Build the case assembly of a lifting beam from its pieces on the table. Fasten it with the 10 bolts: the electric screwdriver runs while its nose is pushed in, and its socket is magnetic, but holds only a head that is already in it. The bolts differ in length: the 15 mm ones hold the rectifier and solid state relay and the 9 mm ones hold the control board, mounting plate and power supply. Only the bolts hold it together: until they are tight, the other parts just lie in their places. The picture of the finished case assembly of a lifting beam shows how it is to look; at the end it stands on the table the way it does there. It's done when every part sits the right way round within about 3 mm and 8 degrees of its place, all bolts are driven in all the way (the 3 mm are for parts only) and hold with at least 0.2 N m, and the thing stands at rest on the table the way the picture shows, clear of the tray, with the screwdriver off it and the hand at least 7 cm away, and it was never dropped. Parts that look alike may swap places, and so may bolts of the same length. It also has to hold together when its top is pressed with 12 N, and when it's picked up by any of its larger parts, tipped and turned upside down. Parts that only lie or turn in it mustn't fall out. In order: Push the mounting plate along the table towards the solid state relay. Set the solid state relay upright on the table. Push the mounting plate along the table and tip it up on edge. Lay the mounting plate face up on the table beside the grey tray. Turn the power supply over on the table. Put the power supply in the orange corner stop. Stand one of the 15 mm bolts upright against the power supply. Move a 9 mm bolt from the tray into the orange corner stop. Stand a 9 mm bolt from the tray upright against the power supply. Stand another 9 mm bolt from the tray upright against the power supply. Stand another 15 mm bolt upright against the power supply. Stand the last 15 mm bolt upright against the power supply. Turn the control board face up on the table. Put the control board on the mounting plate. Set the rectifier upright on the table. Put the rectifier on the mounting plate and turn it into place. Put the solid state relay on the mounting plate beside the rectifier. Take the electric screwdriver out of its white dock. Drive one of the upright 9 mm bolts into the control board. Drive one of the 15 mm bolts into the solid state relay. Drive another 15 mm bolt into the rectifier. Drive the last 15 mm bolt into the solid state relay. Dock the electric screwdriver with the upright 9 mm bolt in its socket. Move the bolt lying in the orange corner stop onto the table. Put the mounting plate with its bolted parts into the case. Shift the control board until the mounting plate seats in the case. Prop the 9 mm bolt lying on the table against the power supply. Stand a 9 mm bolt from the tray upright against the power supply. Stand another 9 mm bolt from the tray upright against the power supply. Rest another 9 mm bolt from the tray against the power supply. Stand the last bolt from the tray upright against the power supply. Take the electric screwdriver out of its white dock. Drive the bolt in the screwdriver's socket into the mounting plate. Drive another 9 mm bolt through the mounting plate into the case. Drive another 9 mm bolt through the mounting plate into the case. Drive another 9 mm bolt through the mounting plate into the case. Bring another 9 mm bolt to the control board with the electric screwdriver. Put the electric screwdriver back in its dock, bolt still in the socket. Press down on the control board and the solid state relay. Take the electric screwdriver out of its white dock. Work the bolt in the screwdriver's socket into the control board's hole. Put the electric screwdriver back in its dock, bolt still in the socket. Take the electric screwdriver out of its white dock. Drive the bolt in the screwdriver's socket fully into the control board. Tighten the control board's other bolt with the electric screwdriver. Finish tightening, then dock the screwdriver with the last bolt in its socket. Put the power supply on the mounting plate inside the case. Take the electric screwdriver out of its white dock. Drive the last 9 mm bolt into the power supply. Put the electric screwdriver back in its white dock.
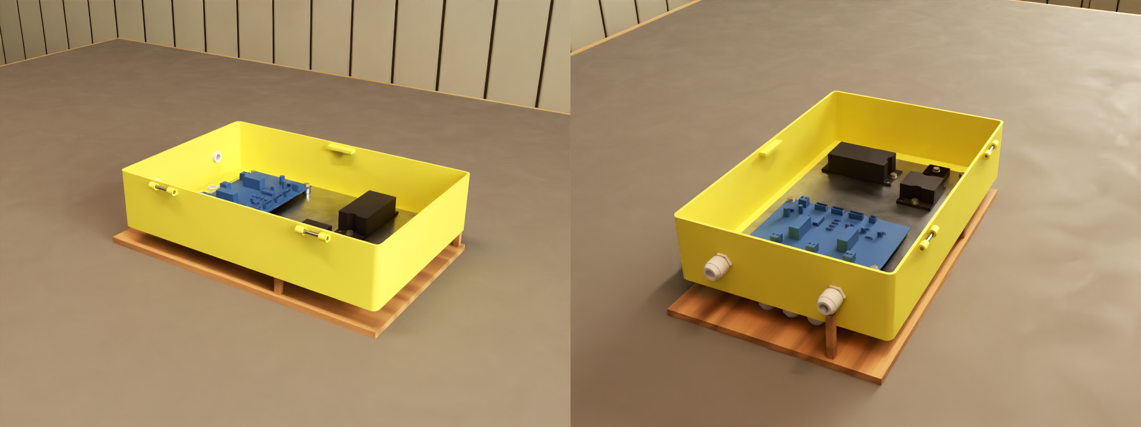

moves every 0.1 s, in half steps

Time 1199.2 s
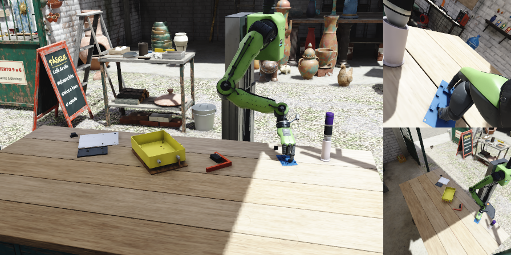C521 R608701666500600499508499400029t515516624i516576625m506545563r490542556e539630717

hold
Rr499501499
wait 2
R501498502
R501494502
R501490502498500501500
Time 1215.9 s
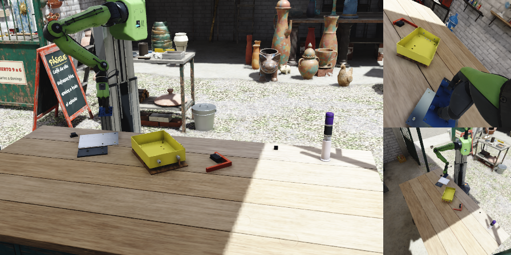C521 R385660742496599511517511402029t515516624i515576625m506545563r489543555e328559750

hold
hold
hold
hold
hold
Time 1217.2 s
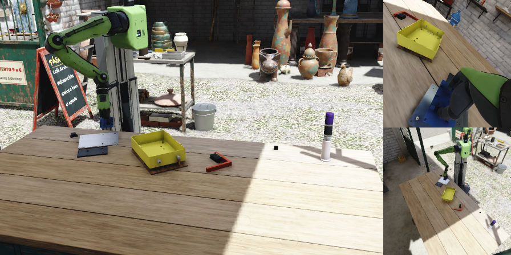C521 R384677742498599512518513402029t515516624i515576625m506545563r489543555e326574752

R505558502e514562482
R505548502e517552479
R505532502e518538476
Re516520482
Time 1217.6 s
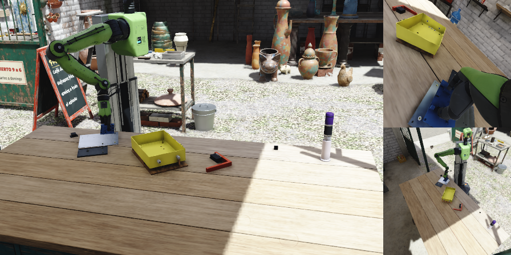C521 R385685742497599511517512402029t515516624i515576625m506545563r489543555e327583751

hold
R501498502
hold
hold
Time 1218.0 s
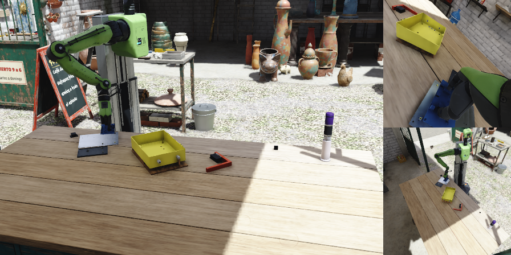C521 R385685742496599511517511402029t515516624i515576625m506545563r489543555e328584750

hold
hold
R502504499499500498500
R504512498t500517497
R502518499498500496500
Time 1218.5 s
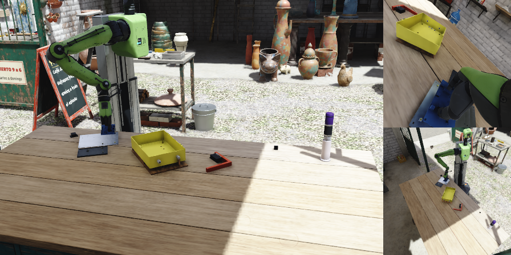C521 R385686742497599510517511402029t515516624i515576625m506545563r489543555e326587754

R502522499
R502522499499500498500t501517497
R502518499
R502514499
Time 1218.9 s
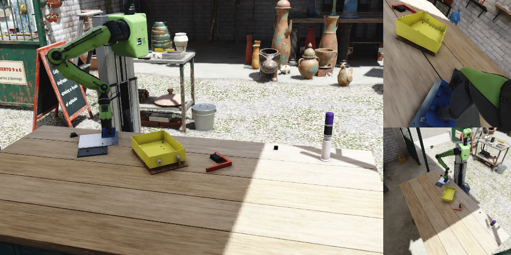C521 R385690742498600510517510402029t515517624i515576625m506545563r489543555e321596764

R502512499
R502508499
hold
hold
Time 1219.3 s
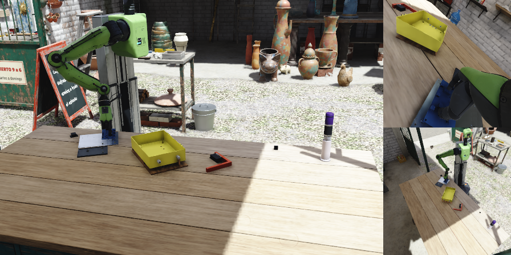C521 R385692741499600510517510402029t515517624i515576625m506545563r489543555e320599767

hold
R501500502
hold
hold
R500500500t502517497
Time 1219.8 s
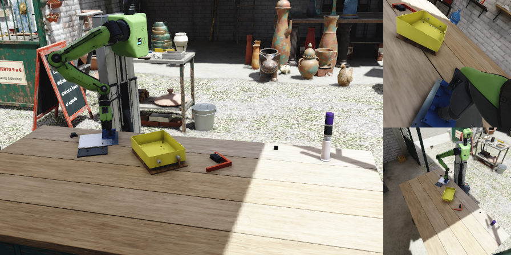C521 R385692742499600510517510402029t515517624i515576625m506545563r489543555e320600767

hold
hold
hold
Rt501517497
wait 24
R499502498500498500500
R497504495
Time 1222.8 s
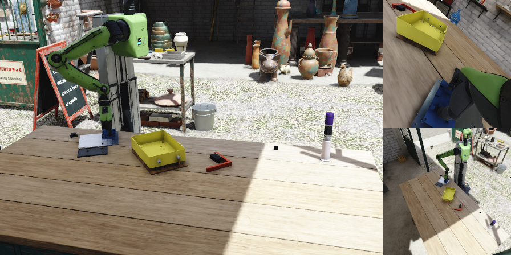C521 R385692741499600510517510402029t516516624i515576625m506545563r489543555e320600767

R498510496499498503500
R499514498
R500514500
R500512500
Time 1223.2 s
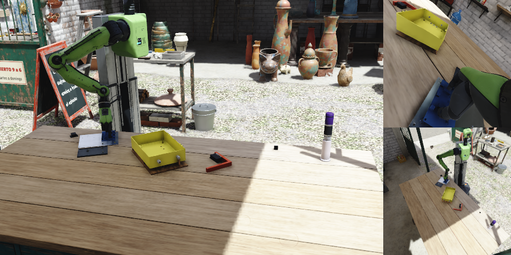C521 R385694741497600509518509402029t515516624i515576625m506545563r489543555e319603771

R503510501
R502506499
R500502500
hold
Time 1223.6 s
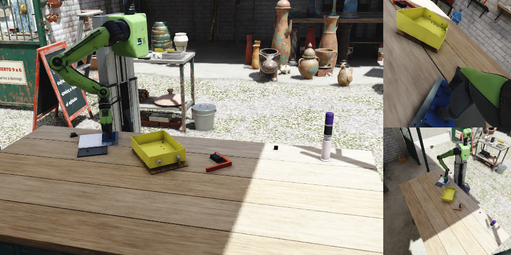C521 R385696741497600509518510402029t515516624i515576625m506545563r489543555e319606773

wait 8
Rt500517497
hold
hold
Rt501517497
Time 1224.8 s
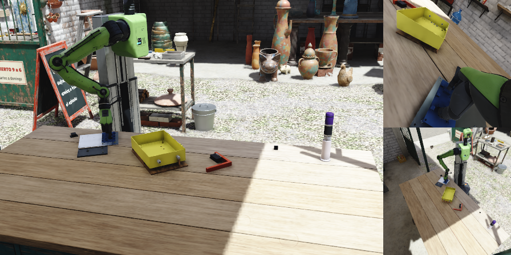C521 R385696741497600509518510402029t515517624i515576625m506545563r489543555e319605773

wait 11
Rt502517497
R503502501
R503504501500502500500
R501504502i502483497
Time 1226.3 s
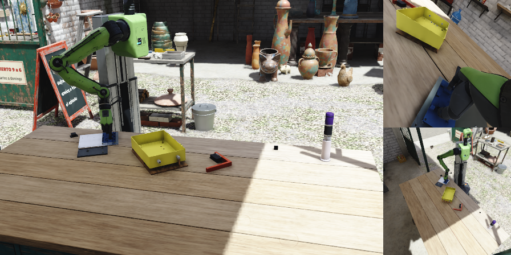C521 R385697741498600509517510402029t516516624i515576625m506545563r489543555e319607774

R501504502t501517497
R500504500
R500504500
hold
hold
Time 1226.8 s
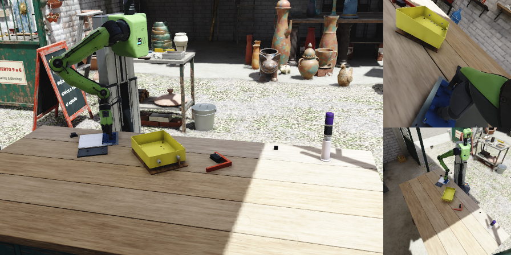C521 R385697741498600509517510402031t515515624i515577625m506545563r489543555e320608775

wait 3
Ri501484497
Rt500508499i500492499
Rt500499500i501500500
Rt500498500i500502500
R498504501t500497500i500503500
Rt500497500i500504500
Rt500493500i500509500m500499503r500499503
Rt500492500i500510500m500498507r500499505
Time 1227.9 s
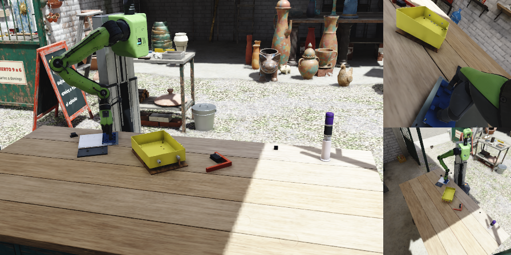C521 R385697741498600509517509402038t515510624i515582625m506544564r489542557e320608775

Rt500493500i500510500m500498507r501499505
Rt500495500m500500507r501499506
Ri500504500m500501505r500499505
Rt500499500r500499504
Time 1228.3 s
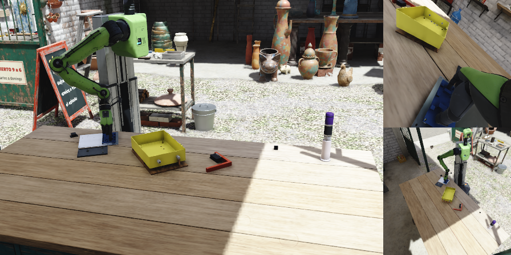C521 R385697741498600509517510402047t515504624i515589625m506544573r490541564e320608775

Rt500507500i500494500
Rt500515500i500486500m500500498r500500498
Rt501520499i501479499m500500497r500500497
Rm500500497
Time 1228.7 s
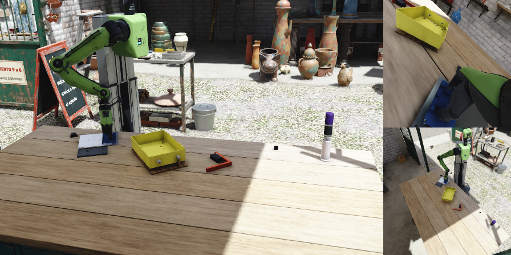C521 R385697741498600509517509402031t515515625i515578625m506544571r490540563e320608775

Rt501510499i501491499m500500497r500500497
R498502501t500506499i500495499m500500497
R498498501t500504500i500497500m500500497r500500497
R499494503t500502500i500498500m500500497r500501498
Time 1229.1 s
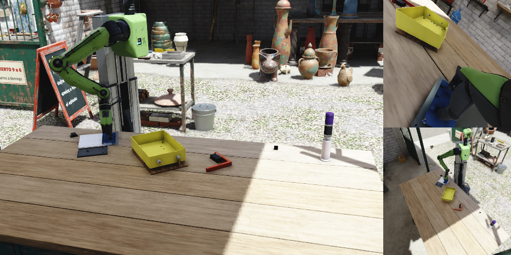C521 R385697741498600509517510402031t515515625i515578625m506544567r490540559e320608775

R501490502i500498500m500500499r500501500
R501486502t500501500i500499500m500500502r500501502
R500478500r500500503
R500474500t500501500m500500503
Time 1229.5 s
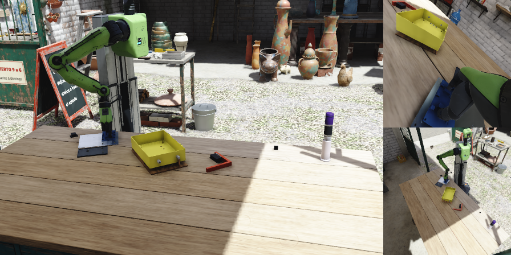C521 R385693741498600509517509402032t515515625i515579625m506544569r490541561e319604771

R500472500m500500503r500499502
R500476500i501499500r500499502
R501486502t500500499
Rm500500501
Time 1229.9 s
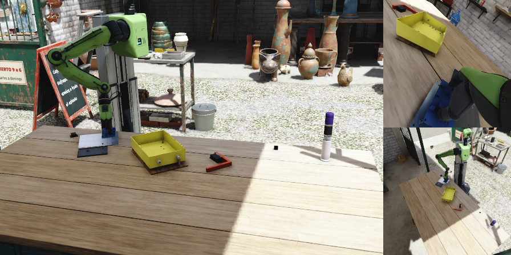C521 R385690741498600509517509402033t515514624i516579625m506544571r490540563e321596763

Rr500500501
Rt500501500i499500500m500500501
hold
hold
